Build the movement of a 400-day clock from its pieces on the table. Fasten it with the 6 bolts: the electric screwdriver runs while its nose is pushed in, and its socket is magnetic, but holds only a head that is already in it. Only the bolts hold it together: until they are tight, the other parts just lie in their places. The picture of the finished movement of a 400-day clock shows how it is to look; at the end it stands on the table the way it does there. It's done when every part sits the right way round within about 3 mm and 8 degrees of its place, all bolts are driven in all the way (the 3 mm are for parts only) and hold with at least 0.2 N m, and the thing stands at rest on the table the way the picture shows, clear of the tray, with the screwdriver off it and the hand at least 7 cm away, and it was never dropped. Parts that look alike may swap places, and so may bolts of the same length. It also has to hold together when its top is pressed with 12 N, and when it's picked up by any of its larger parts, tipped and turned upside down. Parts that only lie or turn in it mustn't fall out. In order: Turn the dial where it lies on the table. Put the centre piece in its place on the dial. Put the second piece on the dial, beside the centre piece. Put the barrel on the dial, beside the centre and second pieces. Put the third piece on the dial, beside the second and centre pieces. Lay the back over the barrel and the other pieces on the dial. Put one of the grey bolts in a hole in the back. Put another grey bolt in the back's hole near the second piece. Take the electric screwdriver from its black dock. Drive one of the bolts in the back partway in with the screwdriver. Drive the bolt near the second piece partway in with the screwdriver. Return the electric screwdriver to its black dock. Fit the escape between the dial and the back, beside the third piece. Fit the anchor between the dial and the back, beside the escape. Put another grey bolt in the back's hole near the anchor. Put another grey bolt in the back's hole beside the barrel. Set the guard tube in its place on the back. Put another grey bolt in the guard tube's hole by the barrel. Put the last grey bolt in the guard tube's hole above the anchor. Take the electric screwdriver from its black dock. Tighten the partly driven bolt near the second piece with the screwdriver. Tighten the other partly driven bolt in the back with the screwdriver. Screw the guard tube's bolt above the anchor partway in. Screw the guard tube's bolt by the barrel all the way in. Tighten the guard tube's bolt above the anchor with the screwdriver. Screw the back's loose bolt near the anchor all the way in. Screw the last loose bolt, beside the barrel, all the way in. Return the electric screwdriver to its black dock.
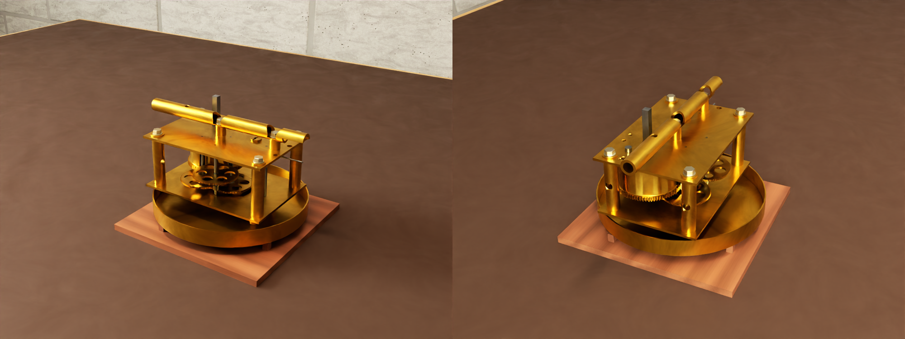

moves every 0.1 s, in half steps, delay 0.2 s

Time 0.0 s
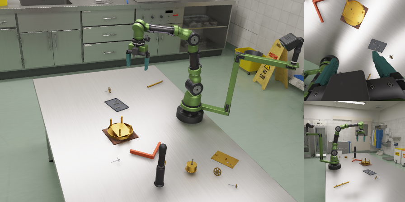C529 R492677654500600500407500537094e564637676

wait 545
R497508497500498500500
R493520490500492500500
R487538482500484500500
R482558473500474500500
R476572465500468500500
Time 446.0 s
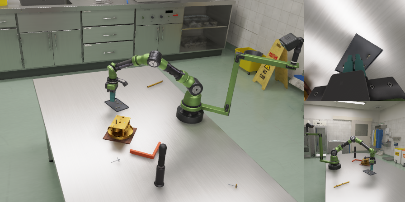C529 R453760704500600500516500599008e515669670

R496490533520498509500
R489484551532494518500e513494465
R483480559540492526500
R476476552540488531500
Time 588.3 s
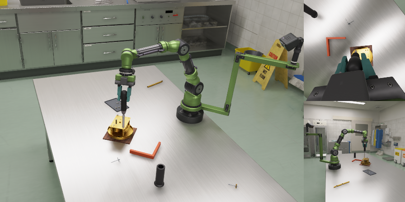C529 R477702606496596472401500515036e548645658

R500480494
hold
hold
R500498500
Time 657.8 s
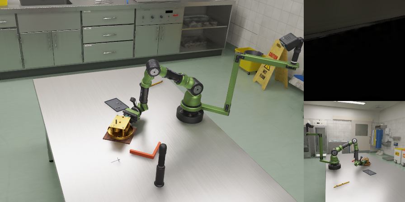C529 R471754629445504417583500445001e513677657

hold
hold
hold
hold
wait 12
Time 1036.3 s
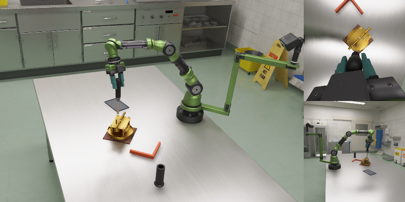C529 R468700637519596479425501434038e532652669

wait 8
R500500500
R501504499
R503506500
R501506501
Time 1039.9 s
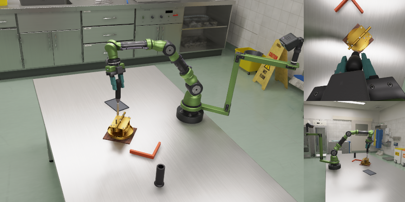C529 R468702637519596480425501434038e532652669

R499508501
R499508501
R500510500
hold
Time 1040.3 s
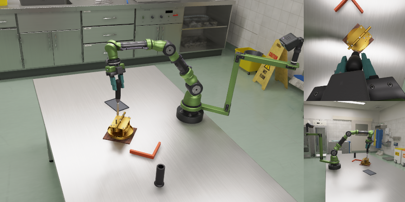C529 R468702637519596479425501434038e532652669

R501510499
hold
R499508499
hold
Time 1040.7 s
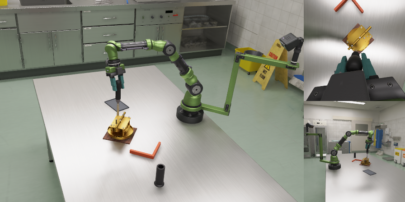C529 R468703637519596479425501434038e532652670

R499508501
R499510501
R499512501
R499512501
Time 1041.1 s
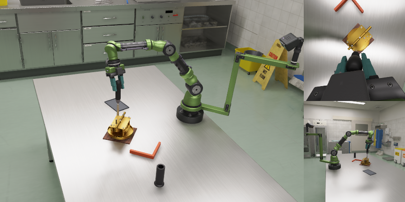C529 R468704637519596479425501434038e532652669

hold
hold
R499510501
hold
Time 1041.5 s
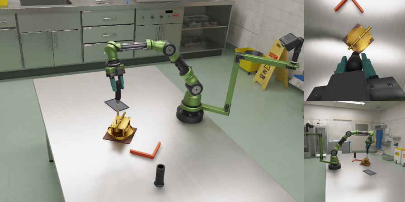C529 R468704637519596479425501434038e532652670

hold
hold
hold
hold
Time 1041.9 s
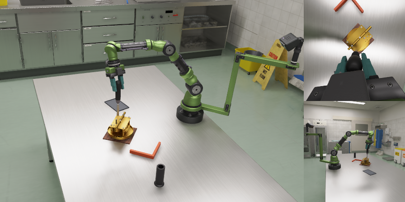C529 R468704637520596479425501434038e532652670

hold
hold
hold
hold
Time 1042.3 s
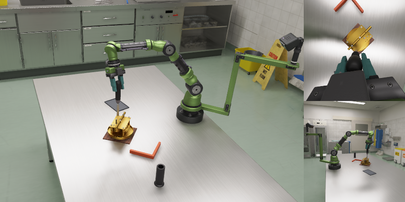C529 R468704637520596479425501434038e532652670

hold
hold
hold
hold
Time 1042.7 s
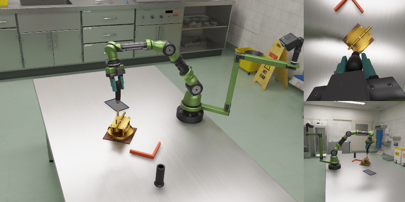C529 R468704637520596479425501434038e532652670

hold
hold
hold
hold
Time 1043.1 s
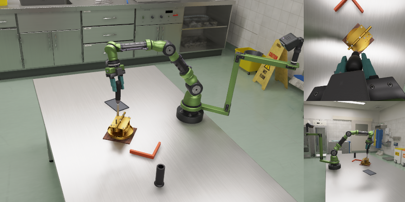C529 R468704637520596479425501434038e532652670

hold
hold
hold
hold
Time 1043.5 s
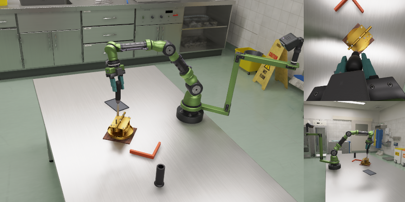C529 R468705637520596479425501434038e532652670

hold
R500508500
hold
hold
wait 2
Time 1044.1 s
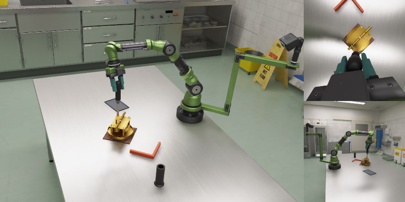C529 R468705637519596479425501434038e532652670

hold
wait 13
R500510500
hold
hold
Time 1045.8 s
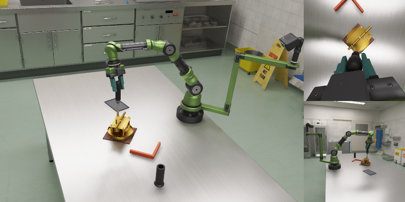C529 R468705637519596479425501434038e532652670

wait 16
R501508501
hold
hold
hold
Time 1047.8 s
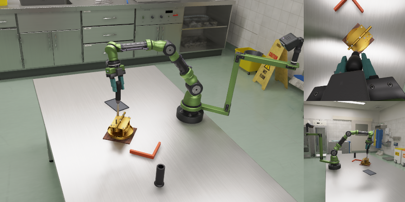C529 R468705637519596479425501434038e532651670

hold
hold
hold
hold
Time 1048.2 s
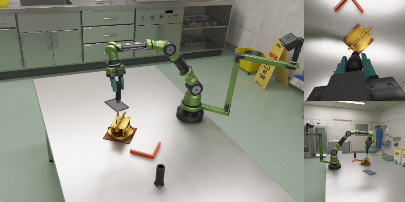C529 R468705637519596479425500434038e532651670

hold
hold
hold
hold
hold
hold
hold
hold
hold
hold
hold
R500510500
hold
R500512500
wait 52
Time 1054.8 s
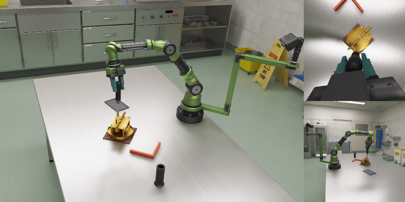C529 R468705637519596479425501434038e532651670

hold
hold
hold
hold
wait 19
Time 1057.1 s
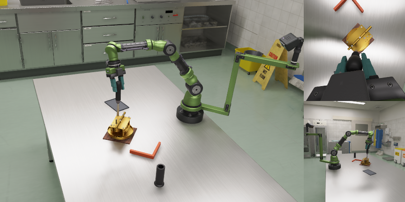C529 R468705637519596479425501434038e532651670

hold
hold
hold
hold
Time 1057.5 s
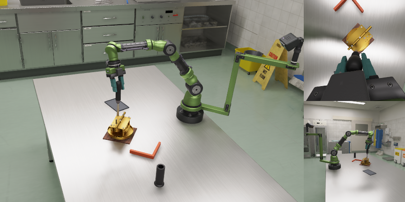C529 R468705637519596479425501434038e532651670

hold
hold
hold
hold
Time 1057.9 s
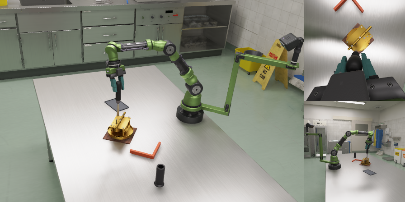C529 R468705637519596479425501434038e532651670

hold
hold
hold
hold
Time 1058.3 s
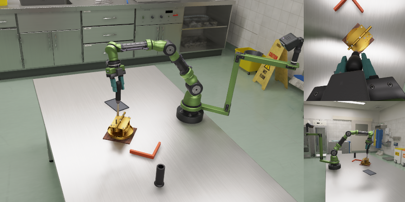C529 R468705637519596479425501434038e532651670

hold
hold
hold
hold
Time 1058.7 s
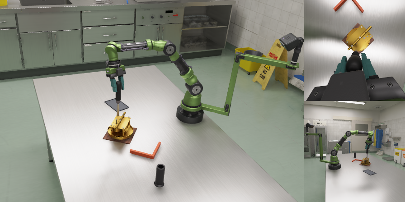C529 R468705637519596479425501434038e532651670

hold
hold
hold
hold
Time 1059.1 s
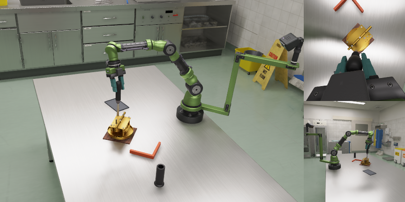C529 R468705637519596479425501434038e532651670

hold
hold
hold
hold
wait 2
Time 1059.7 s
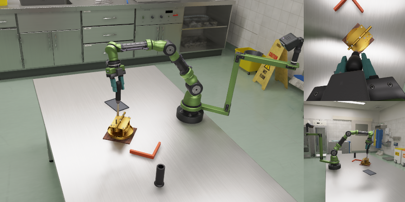C529 R468705637519596479425501434038e532651670

hold
hold
hold
hold
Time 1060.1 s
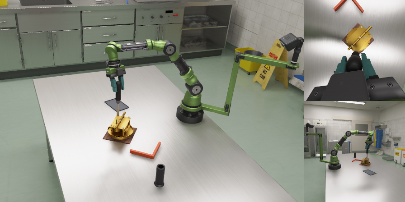C529 R468705637519596479425501434038e532651670

hold
hold
hold
hold
